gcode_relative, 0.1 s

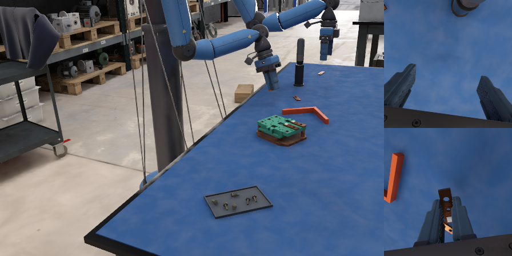R 395 33 70, 33 -10 -94, -89 31 -34, 16. L 543 300 152, 0 0 -100, 0 100 0, 94. Base. Camera 877 -1463 559, -47 79 -39, 87 49 -6

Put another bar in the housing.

T1 G91 G1 X7.6 Y-20.2 Z1.7 A-2.2 B-4.2 C-4.0 S0.3
